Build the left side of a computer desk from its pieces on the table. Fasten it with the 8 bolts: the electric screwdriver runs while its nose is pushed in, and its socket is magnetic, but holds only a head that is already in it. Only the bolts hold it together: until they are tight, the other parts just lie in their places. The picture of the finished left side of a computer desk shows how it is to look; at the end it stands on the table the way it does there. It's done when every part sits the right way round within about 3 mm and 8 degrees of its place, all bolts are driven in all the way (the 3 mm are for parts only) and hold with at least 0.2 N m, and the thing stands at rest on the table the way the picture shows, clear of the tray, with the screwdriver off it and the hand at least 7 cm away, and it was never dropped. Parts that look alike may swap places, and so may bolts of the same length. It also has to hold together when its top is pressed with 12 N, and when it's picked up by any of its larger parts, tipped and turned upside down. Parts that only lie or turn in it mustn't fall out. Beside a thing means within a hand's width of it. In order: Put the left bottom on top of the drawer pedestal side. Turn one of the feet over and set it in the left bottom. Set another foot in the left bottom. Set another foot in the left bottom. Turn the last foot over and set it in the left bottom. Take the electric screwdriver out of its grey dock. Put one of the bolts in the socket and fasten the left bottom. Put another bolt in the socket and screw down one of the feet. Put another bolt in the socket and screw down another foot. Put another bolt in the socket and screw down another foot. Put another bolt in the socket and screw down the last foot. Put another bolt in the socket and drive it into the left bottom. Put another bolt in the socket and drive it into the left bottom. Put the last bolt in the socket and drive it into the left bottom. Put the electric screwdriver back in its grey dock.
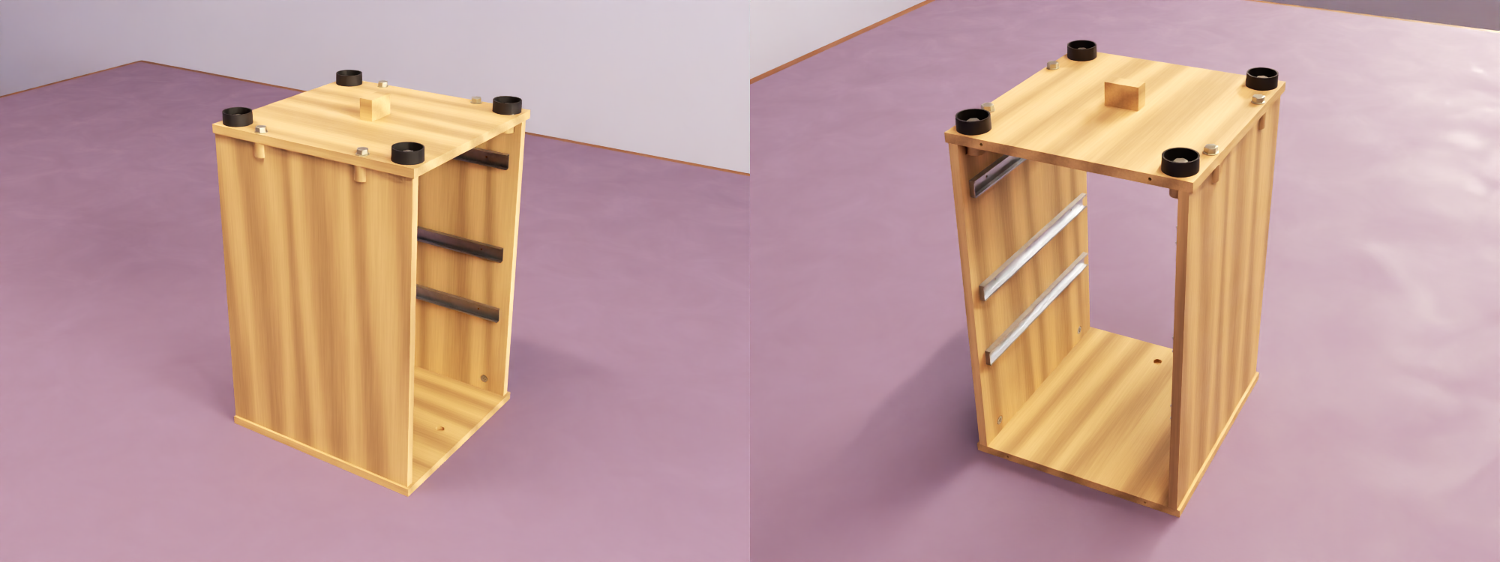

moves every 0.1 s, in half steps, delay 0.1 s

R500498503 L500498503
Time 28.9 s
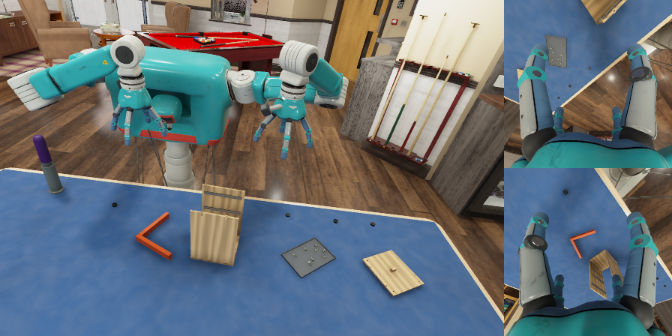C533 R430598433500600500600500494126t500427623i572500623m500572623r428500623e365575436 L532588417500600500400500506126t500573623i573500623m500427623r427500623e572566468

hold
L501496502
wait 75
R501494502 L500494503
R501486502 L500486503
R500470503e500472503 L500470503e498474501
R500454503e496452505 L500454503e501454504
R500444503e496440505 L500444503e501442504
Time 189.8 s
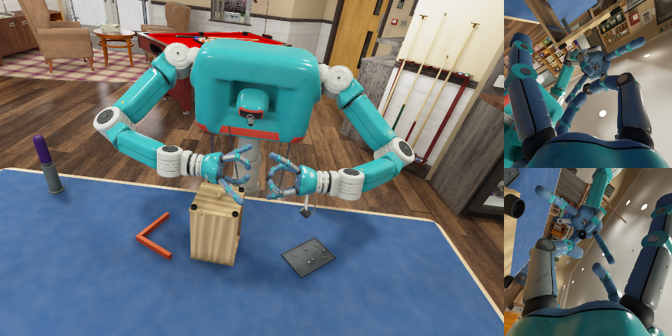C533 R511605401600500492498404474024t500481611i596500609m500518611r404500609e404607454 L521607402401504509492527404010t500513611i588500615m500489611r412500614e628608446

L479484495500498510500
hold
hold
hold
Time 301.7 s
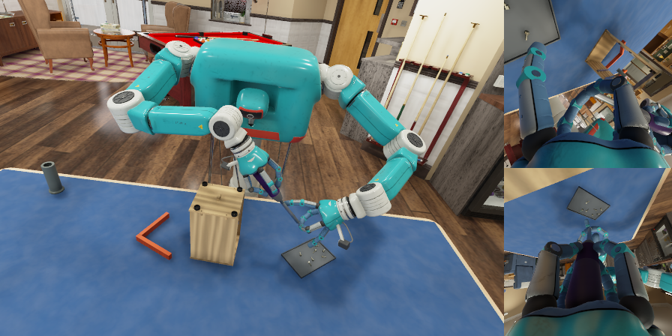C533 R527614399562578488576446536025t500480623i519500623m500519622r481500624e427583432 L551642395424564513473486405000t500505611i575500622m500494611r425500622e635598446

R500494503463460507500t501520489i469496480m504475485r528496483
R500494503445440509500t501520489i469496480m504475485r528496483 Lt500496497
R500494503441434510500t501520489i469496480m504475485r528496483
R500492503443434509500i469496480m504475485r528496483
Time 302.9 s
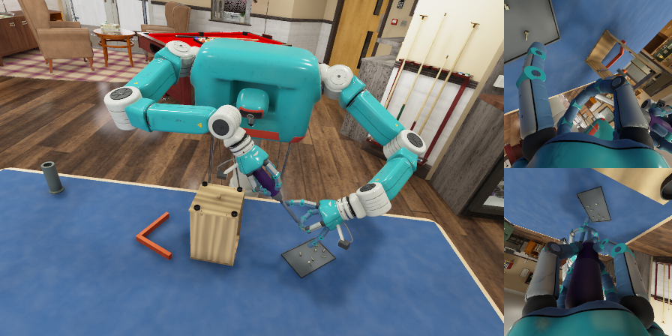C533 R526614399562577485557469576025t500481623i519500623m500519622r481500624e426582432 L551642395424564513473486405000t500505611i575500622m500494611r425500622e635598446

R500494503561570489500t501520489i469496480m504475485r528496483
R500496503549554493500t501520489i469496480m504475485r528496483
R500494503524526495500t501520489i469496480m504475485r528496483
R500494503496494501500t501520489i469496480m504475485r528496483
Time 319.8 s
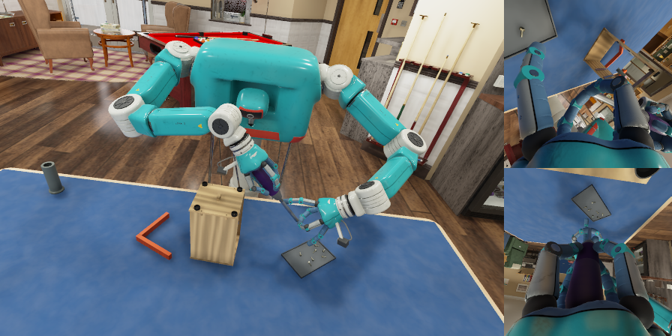C533 R526613400562577485559466574025t500481623i519500623m500519623r481500624e427586433 L550641396424564513473486405000t500505611i576500622m500495611r425500622e635598446

R500496503460458506500t501520489i470496480m504475485r528496483
R501494504463458507500t501520489i470496480m504475485r528496483
R501494502476474505500t501520489i470496481m504475485r528496483
R501494502496496501500t501520489i470496481m504475485r528496483
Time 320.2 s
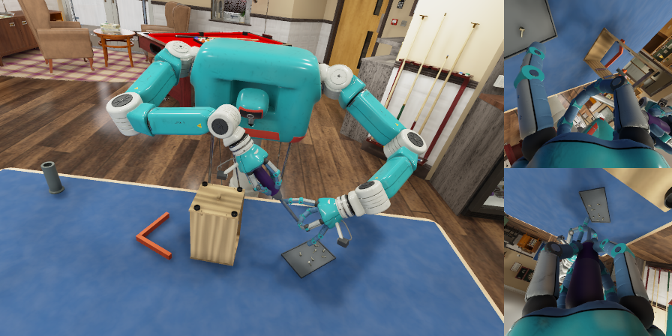C533 R526613400564575484535491593025t500481623i519500623m500519623r481500624e425585433 L550641396424564513473486405000t500505611i576500622m500494611r425500622e635598446

R501494502522522497500t501520489i470496481m504475485r528496483
R502494499541546493500t501520489i470496481m504475485r528496483
R502494499550558491500t501520489i470496481m504475485r528496483
R500494500555562491500t501520489i470496481m504475485r528496484
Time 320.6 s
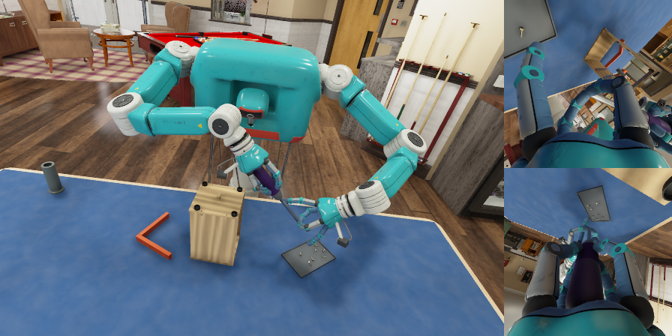C533 R527613400563576485549477584025t500481623i519500623m500519623r481500624e426586433 L550641396424564513473486405000t500505611i576500622m500495611r425500622e635597446

R498496501555562491500t501520489i470496481m504475485r528496484 Lm500506496
R498498501549556493500t501520489i470496481m504475485r528496483
R498498501531534495500t501520489i470496481m504475485r528496483
R498496501506508498500t501520489i470496481m504475485r528496483
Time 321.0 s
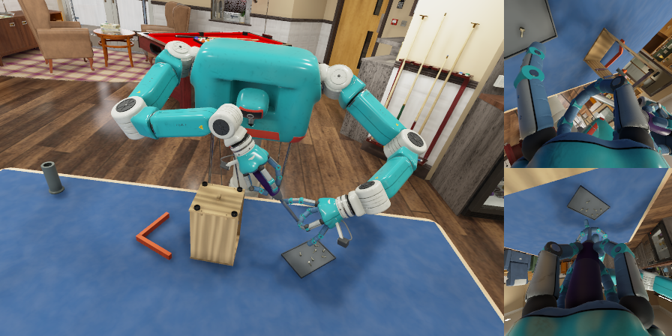C533 R526614399562578488576446536025t500481623i519500623m500519623r481500624e429589433 L550641396424564513473486405000t500506611i576500622m500495611r425500622e635598446

R500496503475474503500t501520489i470496481m504475485r528496483 Lt500495496
R501498504453448509500t501520489i470496481m504475485r528496483
R501496504444438510500t501520489i470496481m504475485r528496483
R502494503441436510500t501520489i470496481m504475485r528496483
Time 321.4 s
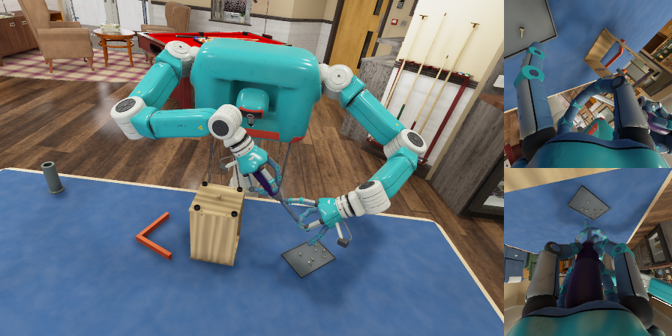C533 R526614400562577486565459563025t500481623i519500623m500519623r481500624e427587433 L550641396424564513473486405000t500505611i576500622m500495611r425500622e635598446

R501494502441434510500t501520489i470496481m504475485r528496483
R501494502447440508500t501520489i470496481m504475485r528496484
R501496502467464506500t501520489i470496481m504475485r528496484
R500496503493492500500t501520489i470496481m504475485r528496483 Lt500497498m500505496
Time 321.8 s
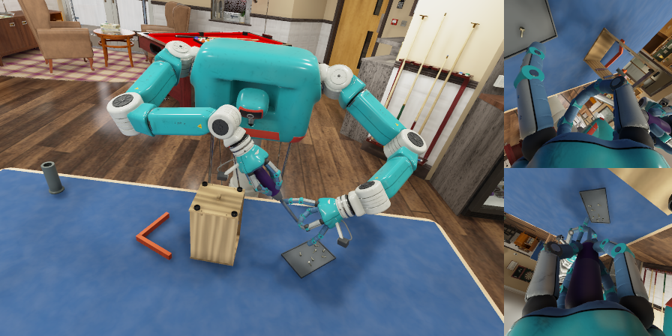C533 R527614399564575484530494595025t500481623i519500623m500519623r481500624e426585433 L550641396424564513473486405000t500504610i576500622m500496610r425500622e635597446

R500496503524528495500t501520489i470496481m504475485r528496483
R501494502549556493500t501520489i470496481m504475485r528496483
R501494502559568490500t501520489i470496481m504475485r528496483
R501496502561570489500t501520489i470496481m504475485r528496484
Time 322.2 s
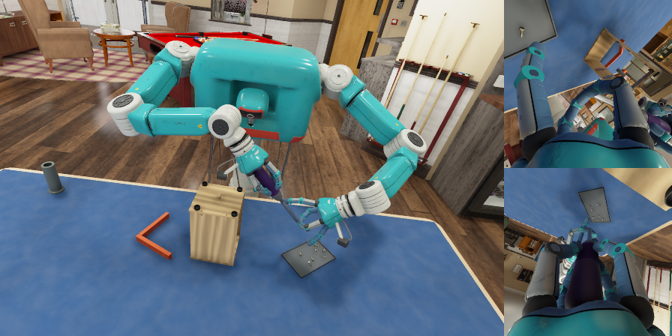C533 R527614399562577485552473581025t500481623i519500623m500519623r481500624e427587433 L550641396424564513473486405000t500504610i576500622m500496610r425500622e635597446

R500496503561570489500t501520489i470496481m504475485r528496483
R501494502556564490500t501520489i470496481m504475485r528496483
R501494502535540495500t501520489i470496481m504475485r528496483
R501496502509510499500t501519490i470496481m504475485r528496484
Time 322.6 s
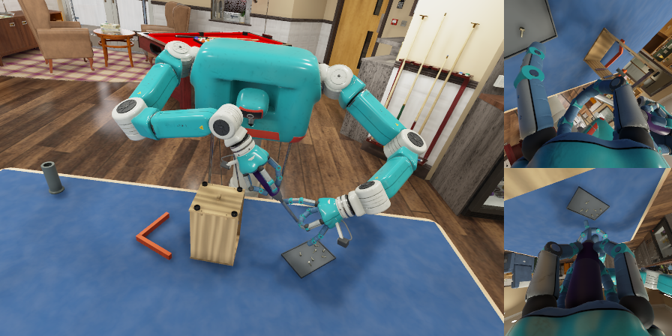C533 R527614399562578488577444531025t500481623i519500623m500519623r481500624e429590433 L550641396424564513473486405000t500504610i576500622m500496610r425500622e635597446

R501496502480478502500t501520489i470496481m504475485r528496483
R500496503460454506500t501520489i470496481m504475485r528496483
R500496503454448508500t501520489i470496481m504475485r528496483
R501496502459456504500t501520489i470496481m504475485r528496483
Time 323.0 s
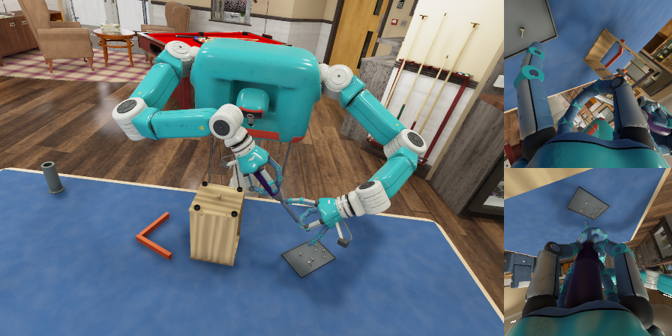C533 R527614400562578487570453554025t500481623i519500623m500519623r481500624e428588433 L550641396424564513473486405000t500504610i576500622m500496610r425500622e635597446

R501496502475474503500t501520489i470496481m504475485r528496483
Rt501520489i470496481m504475485r527496483
Rt501520489i470496481m504475485r528496483
Rt501520489i470496481m504475485r528496483
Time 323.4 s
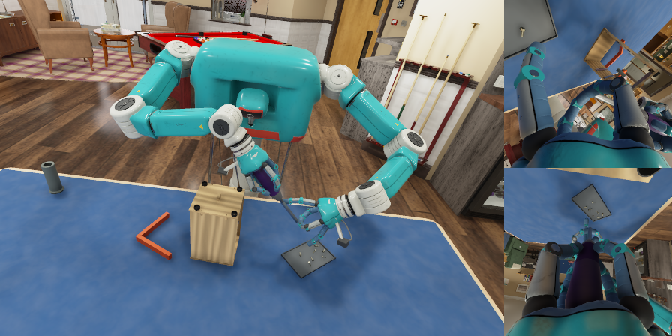C533 R527614399562577486561464571025t500481623i519500623m500519623r481500624e428587433 L550641396424564513473486405000t500504610i576500622m500496610r425500622e635597446

Rt501520489i470496481m504475485r527496483e505516504
Rt501520489i470496481m504475485r527496483
Rt501520489i470496481m504475485r527496483
Rt501520489i470496481m504475485r527496483
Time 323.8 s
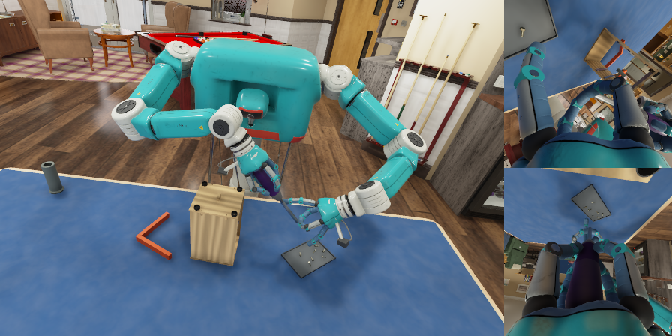C533 R527614399562577486561464571025t500481623i519500623m500519623r481500623e428589433 L550641396424564513473486405000t500504610i576500622m500496610r425500622e635598446

Rt501520489i470496481m504475485r527496484 Lt500498499m500505497r499500500
Rt501520489i470496481m504475485r527496484 Li502500499m500504498r497500499
Ri470496481m504475485r527496484 Lt500499499i504500499r496500498
Ri470496481m504475485r527496484 Li505500498m500503498r495500498
Ri470496481m504475485r527496484 L500498503i505500498r495500498
Ri470496481m504475485r527496484 L501500502i504500498r496500498
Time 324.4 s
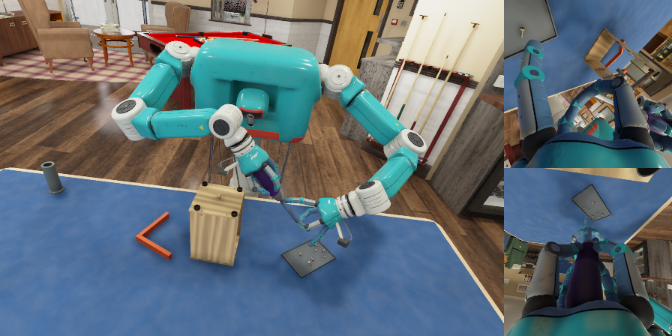C533 R527614399562577486561464571025t500481623i519500623m500519623r481500623e428589433 L550641396424564513473486405000t500504610i580500620m500496610r420500620e635598446

Ri470496481m504475485r527496484 L504502502i504500498r497500498
Rt501520489i470496481m504475485r527496484 L507508500t500499500i503500498r497500498
Rt501520489i470496481m504475485r527496484 L512512499
Ri470496481m504475485r527496484 L514514500i502500498r498500499
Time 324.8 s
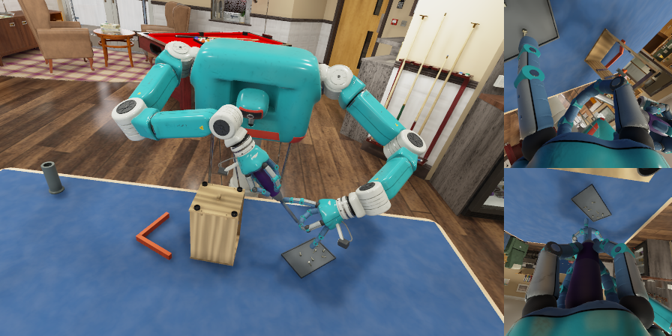C533 R527614399562577485561464571025t500481623i519500623m500519623r481500624e428589433 L551643395424564513473486405000t500504610i584500618m500496610r416500618e635599446

Ri470496481m504475485r527496484 L516512501
Rt501520489i470496481m504475485r527496484 L514510500r499500499
Rt501520489i470496481m504475485r527496484 L510506500
Rt501520489i470496481m504475485r527496484
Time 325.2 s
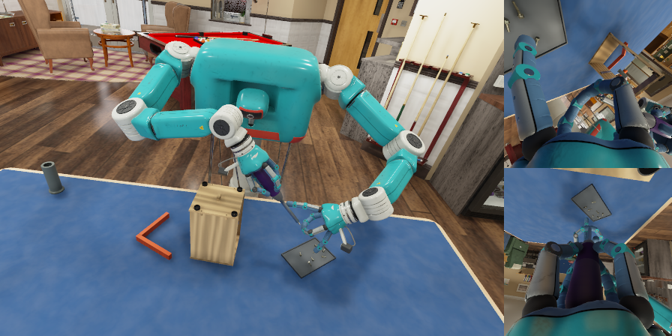C533 R527614399562577485561464571025t500481623i519500623m500519623r481500624e428590433 L554646395424564513473486405000t500504610i585500616m500496611r415500617e635599447

Rt501520489i470496481m504475485r527496484
Rt501520489i470496481m504475485r527496484 Lm500502498r499500500
Rt501520489i470496481m504475485r527496484 L501496502
Rt501520489i470496481m504475485r527496484
Rt501520489i470496481m504475485r527496484 Lm500503498
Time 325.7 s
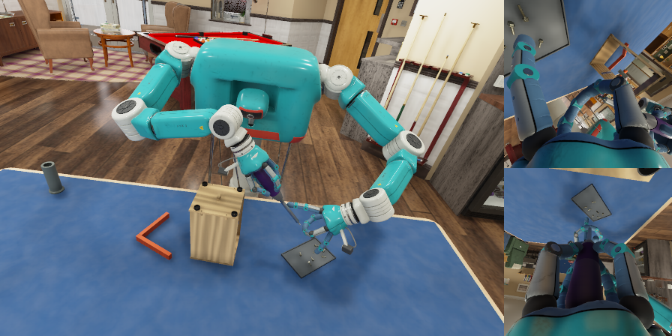C533 R527614399562577485561464571025t500481623i519500623m500519623r481500624e428590433 L555646395424564513473486405000t500504610i586500616m500495611r413500616e635599447

Rt501520489i470496481m504475485r527496484 Lr499500499
Rt501520489i470496481m504475485r527496484
R500494503t501520489i470496481m504475485r527496484 Lr499500499
Rt501520489i470496481m504475485r527496484 Lr501500500
Rt501520489i470496481m504475485r527496484
Rt501520489i470496481m504475485r527496484
Rt501520489i470496481m504475485r527496484
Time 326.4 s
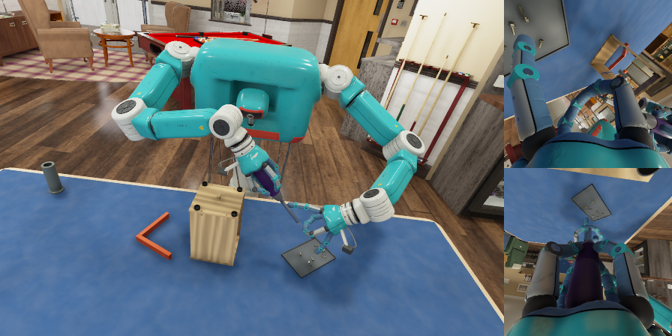C533 R527614399562577485561464571025t500481623i519500623m500519623r481500624e428590433 L555646395424564513473486405000t500504610i586500616m500496611r414500616e635599447

Rt501520489i470496481m504475484r527496483 Lr499500500
Rt501520489i470496481m504475484r527496483
Rt501520489i470496481m505475485r527496484
Rt501520489i470496481m505475485r527496484
Rt501520489i470496481m505475485r527496484
Rt501520489i470496481m505475485r527496484
Rt501520489i470496481m505475485r527496484
Rt501520489i470496481m505475485r527496484
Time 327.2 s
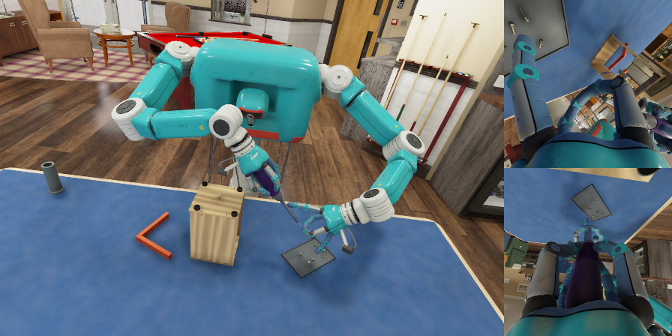C533 R527614399562577485561464571025t500481623i519500623m500519622r481500624e428590433 L555646395424564513473486405000t500504610i586500616m500496611r413500616e635599447

Rt501520489i470496481m505475485r527496484
Rt501520489i470496481m505475485r527496484
Rt501520489i470496481m505475485r527496484
Rt501520489i470496481m505475485r527496484
Rt501520489i470496481m505475485r527496484
Rt501520489i470496481m505475485r527496484
Rt501520489i470496481m505475485r527496484
Rt501520489i470496481m505475485r527496484
Rt501520489i470496481m505475485r527496484
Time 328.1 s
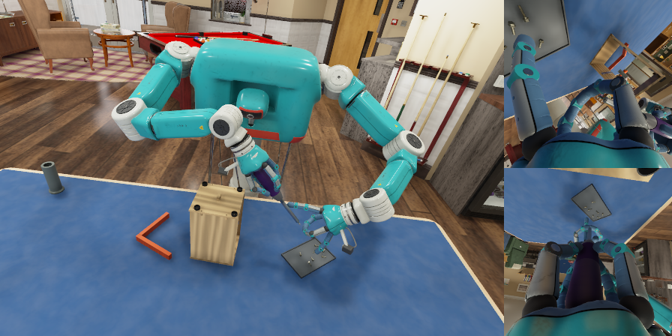C533 R527614399562577485561464571025t500481623i519500623m500519622r481500624e428590433 L555646395424564513473486405000t500504610i586500616m500496611r413500616e635599447

Rt501520489i470496481m505475485r527496484
Rt501520489i470496481m505475485r527496484
Rt501520489i470496481m505475485r527496484
Rt501520489i470496481m505475485r527496484
Rt501520489i470496481m505475485r527496484
Rt501520489i470496481m505475485r527496484
Rt501520489i470496481m505475485r527496484
Rt501520489i470496481m505475485r527496484
Rt501520489i470496481m505475485r527496484
Rt501520489i470496481m505475485r527496484
Rt501520489i470496481m505475485r527496484
Rt501520489i470496481m505475485r527496484
Rt501520489i470496481m505475485r527496484
Rt501520489i470496481m505475485r527496484
Rt501520489i470496481m505475485r527496484
Rt501520489i470496481m505475485r527496484
Rt501520489i470496481m505475485r527496484
Rt501520489i470496481m505475485r527496484
Rt501520489i470496481m505475485r527496484
Rt501520489i470496481m505475485r527496484
Rt501520489i470496481m505475485r527496484
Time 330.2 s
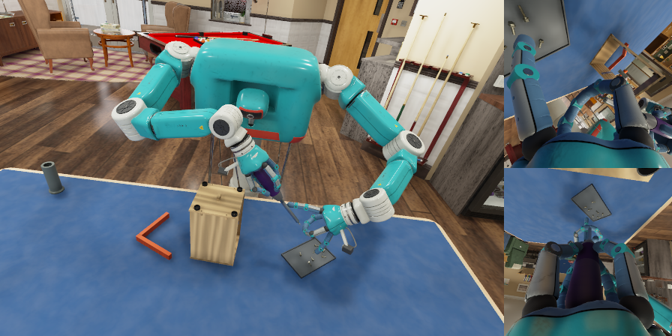C533 R527614399562577485561464571025t500481623i519500623m500519622r481500624e428590433 L555646395424564513473486405000t500504610i586500616m500496611r413500616e635599447

Rt501520489i470496481m505475485r527496484
Rt501520489i470496481m505475485r527496484
Rt501520489i470496481m505475485r527496484
Rt501520489i470496481m505475485r527496484
Rt501520489i470496481m505475485r527496484
Rt501520489i470496481m505475485r527496484
Rt501520489i470496481m505475484r527496483
Rt501520489i470496481m505475484r527496483
Rt501520489i470496481m505475485r527496484
Rt501520489i470496481m505475485r527496484
Rt501520489i470496481m505475485r527496484
Rt501520489i470496481m505475485r527496483
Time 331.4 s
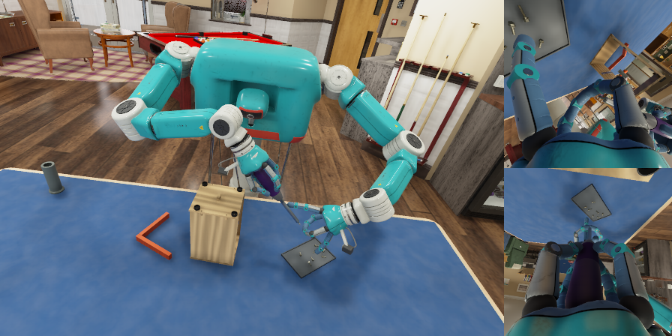C533 R527614399562577485561464571025t500481623i519500623m500519622r481500624e428590433 L555646395424564513473486405000t500504610i586500616m500496611r413500616e635599447

Rt501520489i470496481m505475485r527496483
Rt501520489i470496481m505475485r527496484
Rt501520489i470496481m505475485r527496484
Rt501520489i470496481m505475485r527496484
Rt501520489i470496481m505475485r527496483
Rt501520489i470496481m505475485r527496483
Rt501520489i470496481m505475485r527496484
Rt501520489i470496481m505475485r527496484
Rt501520489i470496481m505475485r527496484
Rt501520489i470496481m505475485r527496483
R498494501t501520489i470496481m505475485r527496483 L501494502i501500500
R492486503t501520489i470496481m505475485r527496484 L510488500t500500499i503500498m500501499r498500498
R481474504t501520489i470496481m505475485r527496484 L520478498500498497500t500503501i507500495m500498500r494500495
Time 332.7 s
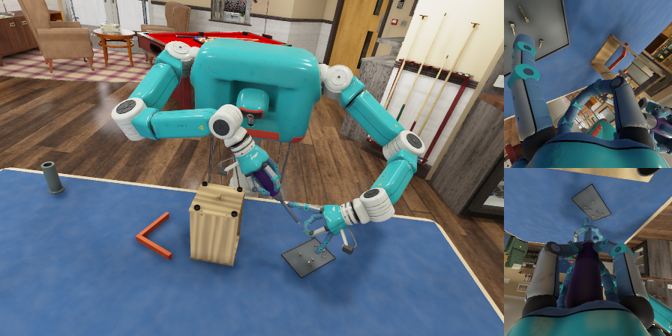C533 R527614399562577485561464571025t500481623i519500623m500519622r481500623e428589433 L555646395424564513473486405000t500504610i587500616m500496611r413500616e636599447

R466456504502502503500t501520489i470496481m505475485r527496484 L529474496507492490500t500508501i509500493m500492500r491500493
R455442502507506507500t501520489i470496481m505475485r527496483 L532476497516484484500
R451432493516516516500t501520489i470496481m505475485r527496483 L519494499526470474500r495500496
R450430481525528524500t501520489i470496481m505475485r527496484 L506510501535458463500t500502500m500497501
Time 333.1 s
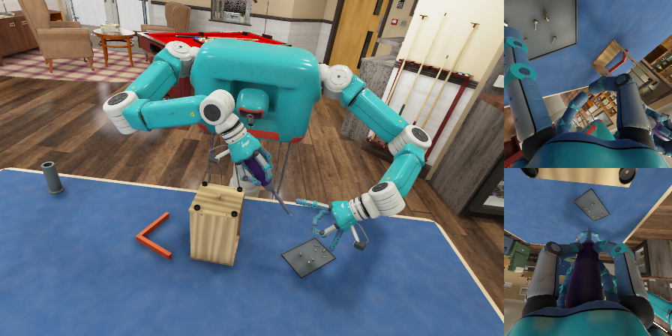C533 R517603399557581487567464565025t500481623i519500623m500519622r481500623e423581432 L561643394431571511484500401009t500512611i595500609m500489610r405500609e639593447

R455430471529538531500t501520489i470496481m505475485r527496484 L497518502536450457500
R460434464531544537500t501520489i470496481m505475485r527496483 L494522502535444456500
R465436464528546539500t501520489i470496481m505475485r527496483 L492524503532440458500
R467440464526548540500t501520489i470496481m505475485r527496483 L492524503527438459500
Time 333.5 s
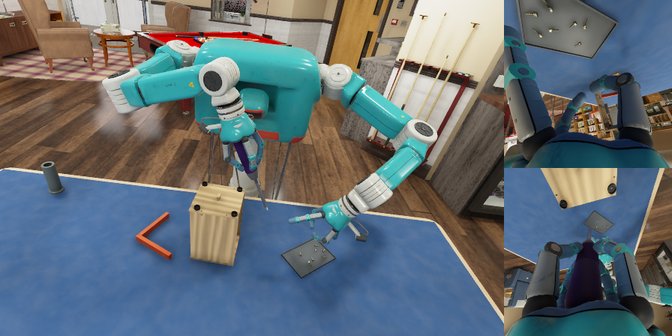C533 R507590392530595493591474533025t500481623i519500623m500519622r481500623e431563428 L561649394453588508528524407011t500512611i596500609m500488611r404500608e636587440

R467446464522550541500t501520489i470496481m505475485r527496484 L491524504523436459500
R471454466516548540500t501520489i470496480m505475485r527496483e571424504 L491524504517434458500
R478470472510540535500t501520489i469496480m505475485r527496483e562434508 L491524504513430459500
R482486478504530527500t501520489i469496480m505475485r527496483e549454510 L490524503509430461500
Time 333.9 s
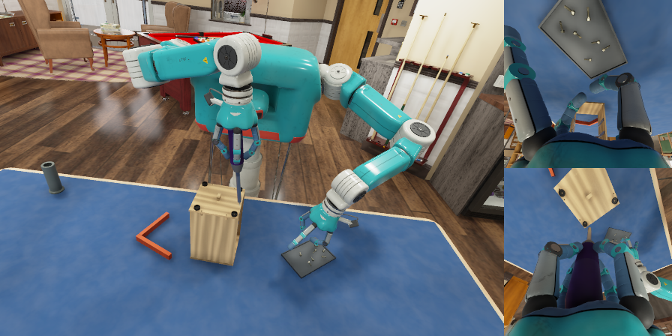C533 R501581384501600501600499497025t500481623i519500623m500519622r481500623e446547428 L559655394479598504575519436011t500512611i596500609m500488611r404500608e628585433

R487498489502518516500t501520489i470496481m505475485r528496484 L491528501505436465500
R494504495t501520489i470496481m505475485r528496483e510492503 L493530505501446470500
Rt501520489i470496481m505475485r528496484 L497520502499464481500
R500498503t501520489i470496481m505475485r528496484 L498514504499480491500
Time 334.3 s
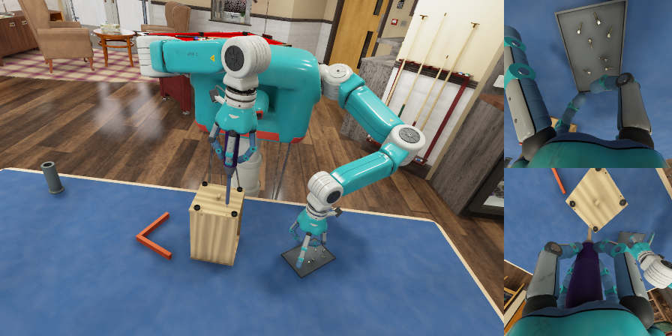C533 R499582382494600502599506489025t500481623i519500623m500519622r481500623e450544429 L558661394499600501596501470011t500512611i596500609m500488611r404500608e620588429

Rt501520489i470496481m505475485r528496484 L500508503
Rt501520489i470496480m505475485r528496483
Rt501520489i470496480m505475485r528496483 L500498503500500500500
Rt501520489i470496481m505475485r528496483 L500496503
